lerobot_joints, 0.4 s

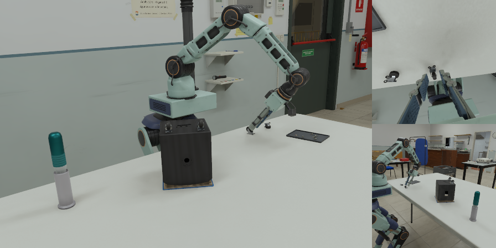R joints -17 50 6 88 -1 82 7, 376 148 808, -62 -18 -77, 28 -96 0, 34. Torso joints 279. Base. Camera 1296 -863 1216, -79 55 -28, 58 81 -5
{"j1.pos": -16.5, "j2.pos": 49.9, "j3.pos": 6.3, "j4.pos": 88.5, "j5.pos": -0.9, "j6.pos": 81.6, "j7.pos": 6.8, "grip.pos": 25, "t1.pos": 279.4, "forward.pos": 0.0, "left.pos": 0.0, "turn_left.pos": 0.0}

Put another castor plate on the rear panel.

{"j1.pos": -16.5, "j2.pos": 49.5, "j3.pos": 6.3, "j4.pos": 90.7, "j5.pos": -0.8, "j6.pos": 79.8, "j7.pos": 6.8, "grip.pos": 25, "t1.pos": 279.4, "forward.pos": -0.1, "left.pos": 0.2, "turn_left.pos": 0.0}
